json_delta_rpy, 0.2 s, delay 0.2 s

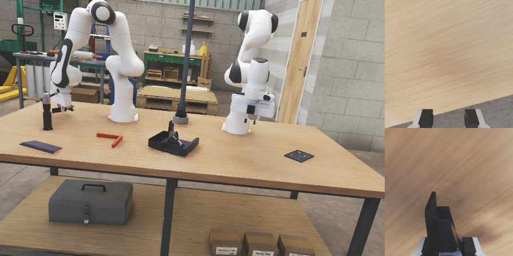R 145 -710 52, -2 2 -100, -67 -74 0, 27. L 500 337 191, 0 0 -100, 34 94 0, 33. Camera 1781 46 527, -95 2 -30, -1 99 10

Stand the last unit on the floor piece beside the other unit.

{"right": {"position": {"x": 6.6, "y": 3.7, "z": 19.9}, "rotation": {"roll": 0.7, "pitch": 0.3, "yaw": 1.4}, "grip": 0.00}, "left": {"position": {"x": -1.7, "y": -18.5, "z": 13.2}, "rotation": {"roll": 0.0, "pitch": -0.1, "yaw": -1.7}, "grip": 0.20}}
